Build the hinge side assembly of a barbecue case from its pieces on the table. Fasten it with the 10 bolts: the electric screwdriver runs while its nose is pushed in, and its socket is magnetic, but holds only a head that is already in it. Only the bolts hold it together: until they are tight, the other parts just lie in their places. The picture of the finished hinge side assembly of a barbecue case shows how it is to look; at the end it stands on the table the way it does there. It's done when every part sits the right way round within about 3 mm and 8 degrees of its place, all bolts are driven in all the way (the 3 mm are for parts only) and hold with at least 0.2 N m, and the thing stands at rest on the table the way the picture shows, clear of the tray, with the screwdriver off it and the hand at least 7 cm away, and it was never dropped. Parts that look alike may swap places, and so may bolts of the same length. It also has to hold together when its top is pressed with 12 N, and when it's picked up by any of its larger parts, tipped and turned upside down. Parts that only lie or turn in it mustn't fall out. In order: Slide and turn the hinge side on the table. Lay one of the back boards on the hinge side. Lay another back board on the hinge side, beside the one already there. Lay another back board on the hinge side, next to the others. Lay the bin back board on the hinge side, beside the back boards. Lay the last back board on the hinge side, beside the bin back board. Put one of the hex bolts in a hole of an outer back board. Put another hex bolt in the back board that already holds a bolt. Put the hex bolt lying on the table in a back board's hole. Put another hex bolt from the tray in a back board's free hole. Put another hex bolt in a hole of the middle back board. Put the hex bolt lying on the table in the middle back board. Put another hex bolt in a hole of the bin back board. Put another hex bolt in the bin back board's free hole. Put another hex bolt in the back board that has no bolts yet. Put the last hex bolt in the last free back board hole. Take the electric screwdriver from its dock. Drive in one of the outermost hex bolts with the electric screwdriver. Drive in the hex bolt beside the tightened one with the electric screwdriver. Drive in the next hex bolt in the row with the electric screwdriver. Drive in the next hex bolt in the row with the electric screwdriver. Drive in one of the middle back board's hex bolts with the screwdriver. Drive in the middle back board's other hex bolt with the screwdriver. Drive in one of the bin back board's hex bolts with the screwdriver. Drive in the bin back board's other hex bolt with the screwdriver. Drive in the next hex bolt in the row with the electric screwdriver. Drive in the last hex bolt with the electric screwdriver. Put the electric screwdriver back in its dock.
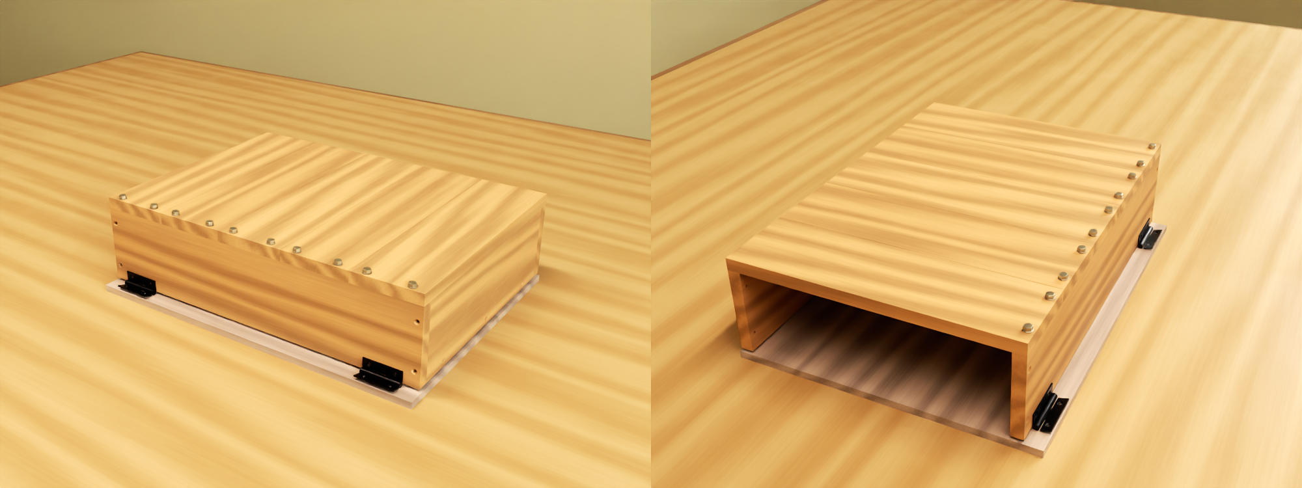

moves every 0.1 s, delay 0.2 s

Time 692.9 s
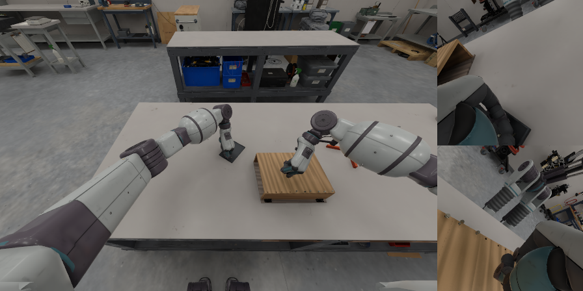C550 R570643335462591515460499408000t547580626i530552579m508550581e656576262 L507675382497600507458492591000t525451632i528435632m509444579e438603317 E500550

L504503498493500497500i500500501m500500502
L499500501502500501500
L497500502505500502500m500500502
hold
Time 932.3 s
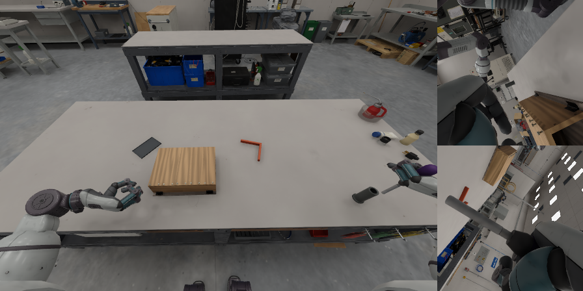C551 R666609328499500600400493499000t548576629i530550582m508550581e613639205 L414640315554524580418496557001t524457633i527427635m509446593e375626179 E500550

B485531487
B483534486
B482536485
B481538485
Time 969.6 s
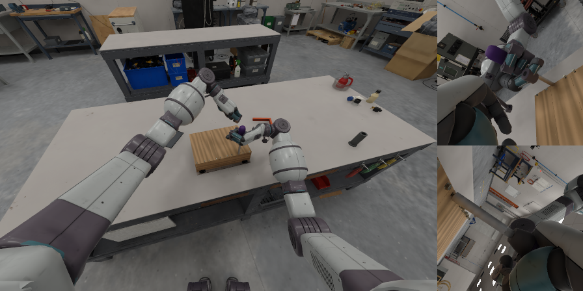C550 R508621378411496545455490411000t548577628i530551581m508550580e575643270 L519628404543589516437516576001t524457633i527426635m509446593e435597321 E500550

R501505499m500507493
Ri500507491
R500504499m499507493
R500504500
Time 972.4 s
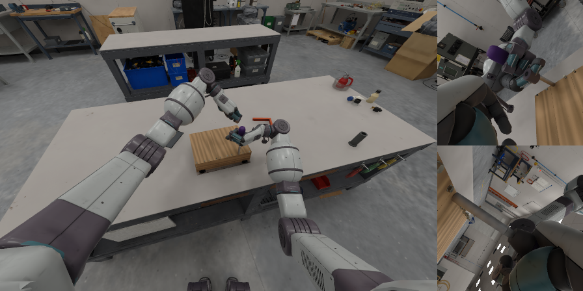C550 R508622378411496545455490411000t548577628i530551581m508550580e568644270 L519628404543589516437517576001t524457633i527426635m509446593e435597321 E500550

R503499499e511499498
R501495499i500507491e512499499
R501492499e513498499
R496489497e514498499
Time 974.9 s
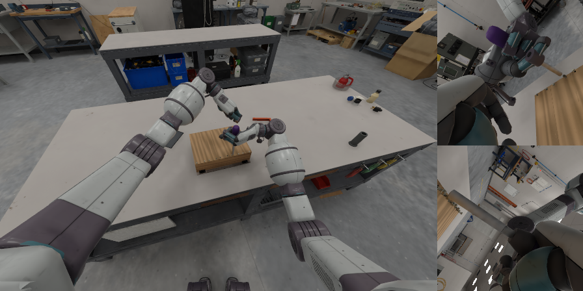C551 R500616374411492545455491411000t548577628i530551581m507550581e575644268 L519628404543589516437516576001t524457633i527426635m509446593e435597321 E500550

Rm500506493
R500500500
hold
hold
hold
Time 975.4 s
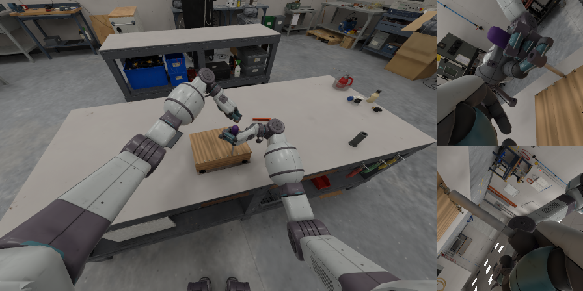C551 R499617375411492545455491411000t548577628i530551581m507550580e574644268 L519628404543589516437516576001t524457633i527426635m509446593e435597321 E500550

R500502500m501507493
R500504500
R500505500
R500505500
R500506500
hold
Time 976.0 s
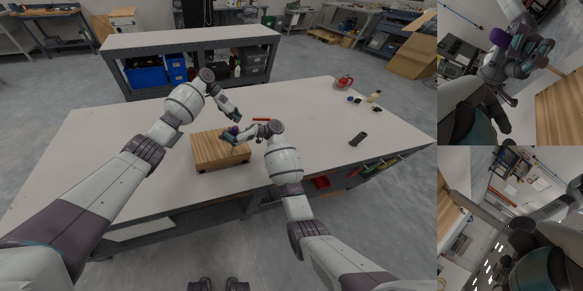C550 R499618375411492545455491411000t548577628i530551581m508550580e574644268 L519628404543589516437516576001t524457633i527426635m509446593e435597321 E500550

R500504501m500507493
R500504501
hold
R499503500
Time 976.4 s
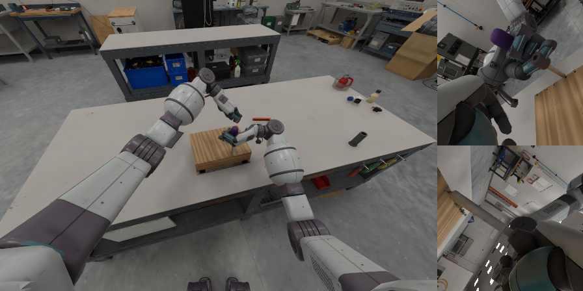C550 R499619375411494545455491411000t548577628i530551581m508550580e574644268 L519628404543589516437517576001t524457633i527426635m509446593e435597321 E500550

R499504500
Rm499507493
hold
R500503501
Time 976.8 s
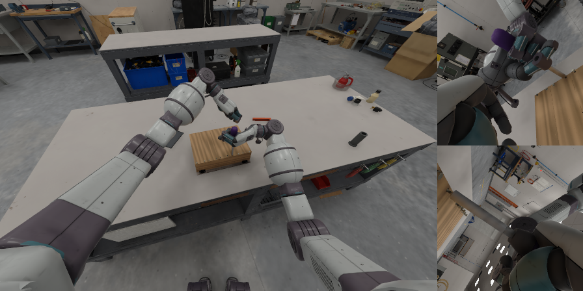C550 R499620375411494545455491411000t548577628i530551581m508550580e574644268 L519628404543589516437516576001t524457633i527426635m509446593e435597321 E500550

R500504501
hold
hold
R500504500
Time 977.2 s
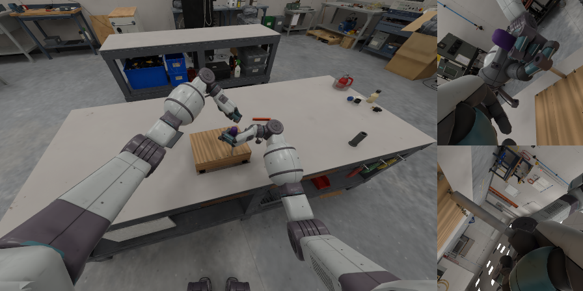C550 R499620375411494545455491411000t548577628i530551581m507550580e574644268 L519628404543589516437516576001t524457633i527426635m509446593e435597321 E500550

Rm501507493
hold
R501504501
hold
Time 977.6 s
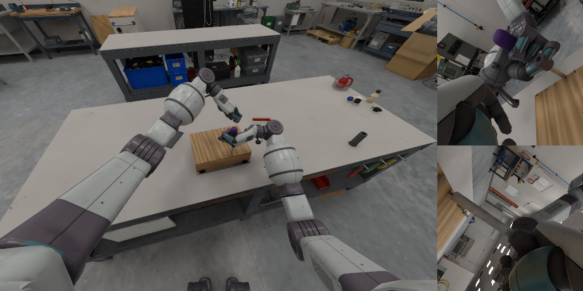C550 R499620375411495545455491411000t548577628i530551581m508550580e574644268 L519628404543589516437516576001t524457633i527426635m509446593e435597321 E500550

hold
R500504500
hold
hold
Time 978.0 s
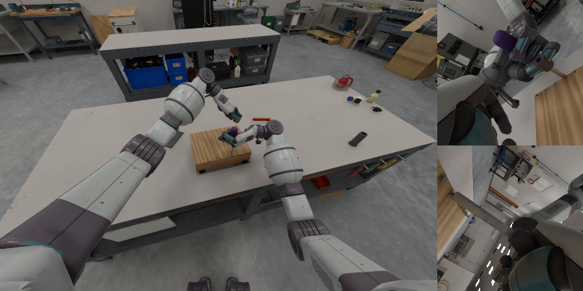C550 R499621375411495545455491411000t548577628i530551581m508550580e575644268 L519628404543589516437516576001t524457633i527426635m509446593e435597321 E500550

hold
hold
R500504500
Rm500507493
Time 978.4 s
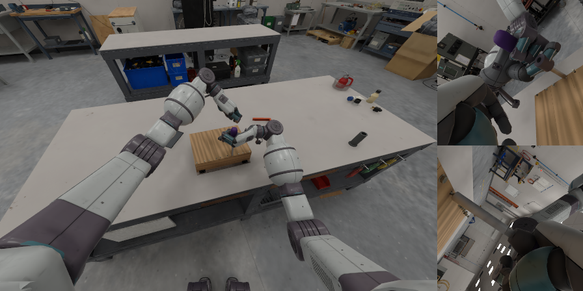C550 R499621375411495545455491411000t548577628i530551581m508550580e574644268 L519628404543589516437516576001t524457633i527426635m509446593e435597321 E500550

hold
R501504501
Ri501508492
hold
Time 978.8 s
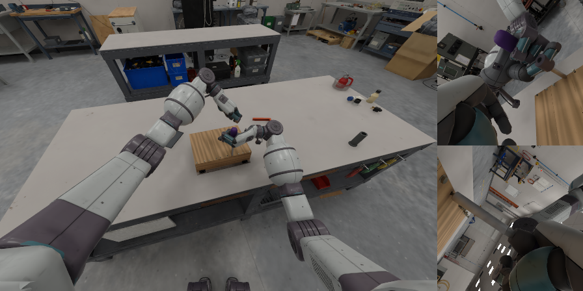C550 R499621375411495545455491411000t548577628i530551581m508550580e574644268 L519628404543589516437516576001t524457633i527426635m509446593e435597321 E500550

R500504500
hold
R500505500
hold
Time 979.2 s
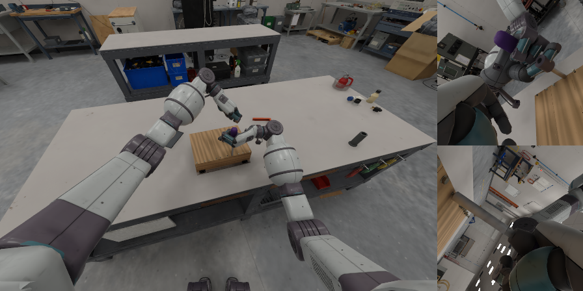C550 R499621375411495545455491411000t548577628i530551581m508550580e574644268 L519628404543589516437516576001t524457633i527426635m509446593e435597321 E500550

Rm499507493
hold
hold
hold
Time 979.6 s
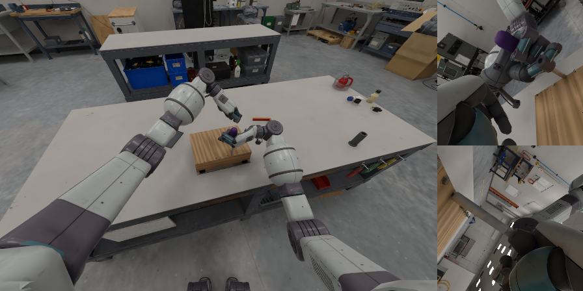C550 R499621375411495545455491411000t548577628i530551581m507550580e574644268 L519628404543589516437516576001t524457633i527426635m509446593e435597321 E500550

hold
hold
Rm501506493
hold
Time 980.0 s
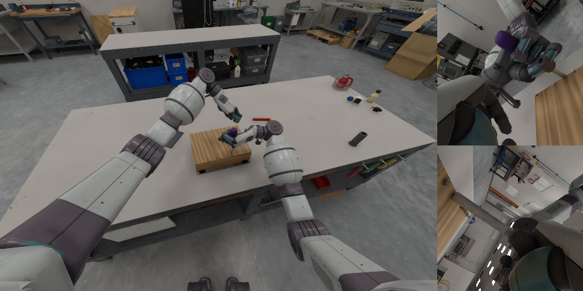C550 R499621375411495546455490411000t548577628i530551581m507550580e574644268 L519628404543589516437516576001t524457633i527426635m509446593e435597321 E500550

R500504500
R500505500
Ri502507492
R501504501
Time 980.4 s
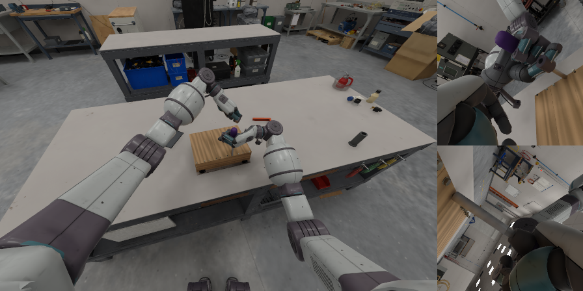C550 R499622375411495545455491411000t548577628i530551581m508550580e574644268 L519628404543589516437516576001t524457633i527426635m509446593e435597321 E500550

hold
hold
R500504500
hold
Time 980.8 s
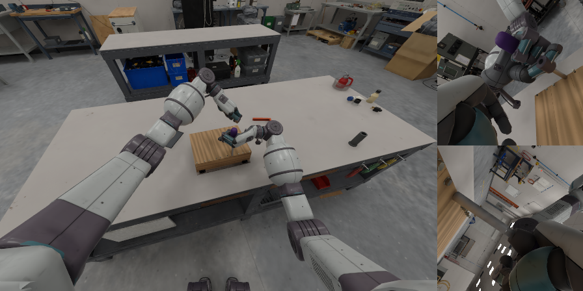C550 R499622375411495545455491411000t548577628i530551581m508550580e574644268 L519628404543589516437516576001t524457633i527426635m509446593e435597321 E500550

hold
Rt498503498i501507492
hold
Ri500508492
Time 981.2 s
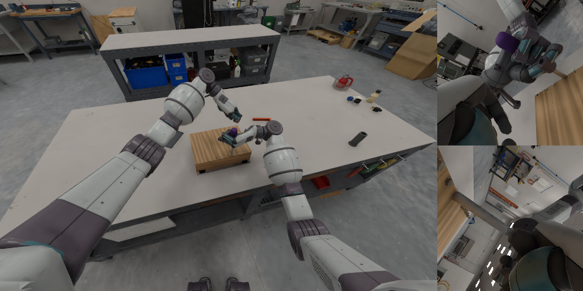C550 R499622375411495545455491411000t548577628i530551581m508550580e574644269 L519628404543589516437516576001t524457633i527426635m509446593e435597321 E500550

Re456508496
Rm499507494
hold
hold
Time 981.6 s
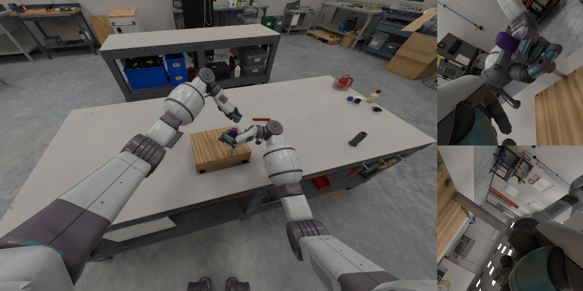C550 R499622375411494545455490411000t548577628i530551581m508550580e563646268 L519628404542589516437516576001t524457633i527426635m509446593e434597321 E500550

hold
R501502501e505500500
R500500500m501506494e510499500
R501499500i502507492e512498500
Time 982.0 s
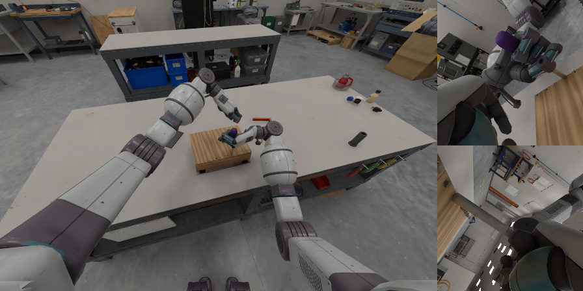C550 R499622375411495546455490411000t547577628i529551581m507550580e565646268 L519628404543589516437516576001t524457633i527426635m509446593e435597321 E500550

R501497500e511498501
R501496500e511498501
R499493499e513498501
R496487498e512496502
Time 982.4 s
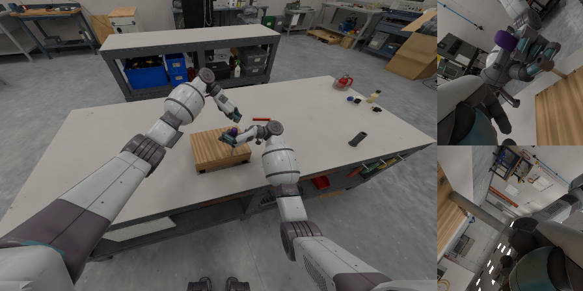C550 R499621375411494546455490411000t547577628i530551581m508550580e570645268 L519628404543589516437516576001t524457633i527426635m509446593e435597321 E500550

R492486497501499501500m500506494
R487492494
R486498494500499501500
hold
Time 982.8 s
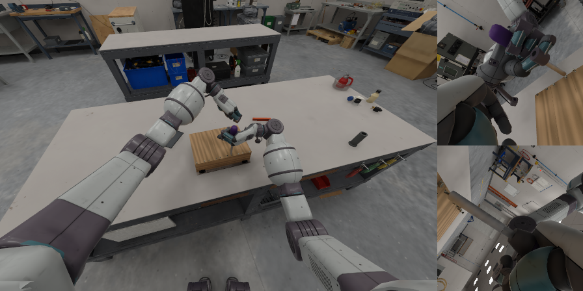C551 R497616374411492545456491411000t548577628i530551581m508550580e572644268 L519628404543589516437516576001t524457633i527426635m509446593e435597321 E500550

R498500499
hold
hold
hold
